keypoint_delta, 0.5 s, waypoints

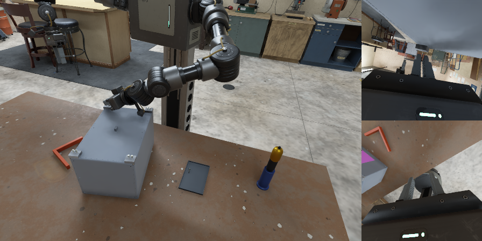R -567 394 1005, 13 97 -20, -73 23 64, 39. L -279 458 746, -77 47 44, -47 4 -88, 6. Base. Camera 678, 3 58 81, 100 -5 0

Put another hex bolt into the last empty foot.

R501499500 L500503501503502503497502493 B500500500
